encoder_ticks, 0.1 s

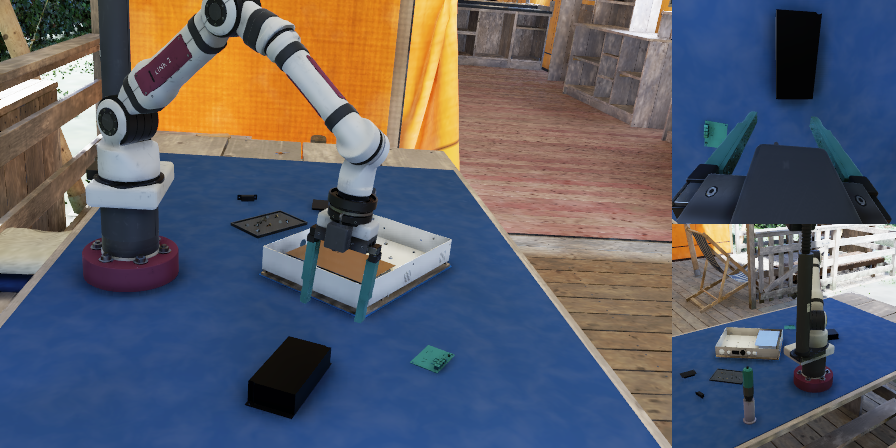R joints 35 44 85 -22 65 67, 357 -271 94, -10 -1 -100, -89 46 8, 78. Camera 283 -1167 557, 7 93 -35, 100 -5 8
2452,2544,3015,1803,2784,2807,78

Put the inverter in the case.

2537,2541,3048,1845,2716,2704,78
